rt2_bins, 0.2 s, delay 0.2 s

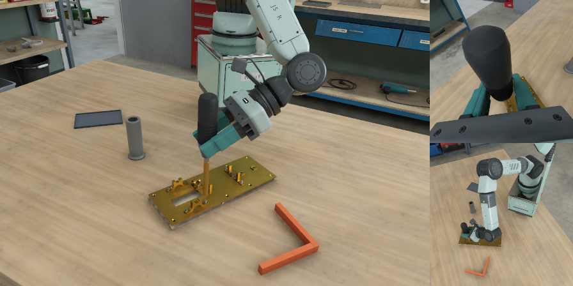R 247 469 184, 84 -1 -54, 0 -100 1, 41. Camera 401 960 506, -28 -80 -53, -95 31 4

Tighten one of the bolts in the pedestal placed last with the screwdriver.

0 128 127 127 128 128 128 251
